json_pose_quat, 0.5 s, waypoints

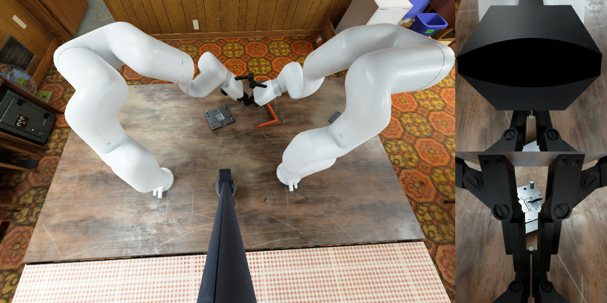R 438 -145 112, 0 77 -64, 100 0 0, 2. L 438 -115 155, 0 -64 -77, -100 0 0, 11. Camera -104 -3 782, 36 -2 -93, -5 -100 0
{"right": {"position": [0.438, -0.145, 0.112], "rotation": [0.300, -0.642, -0.640, -0.297], "gripper": 0.002}, "left": {"position": [0.438, -0.115, 0.155], "rotation": [0.240, 0.664, -0.665, 0.242], "gripper": 0.011}}

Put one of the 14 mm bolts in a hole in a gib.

{"right": {"position": [0.438, -0.144, 0.112], "rotation": [0.299, -0.640, -0.642, -0.297], "gripper": 0.000}, "left": {"position": [0.438, -0.115, 0.143], "rotation": [0.239, 0.667, -0.664, 0.239]}}
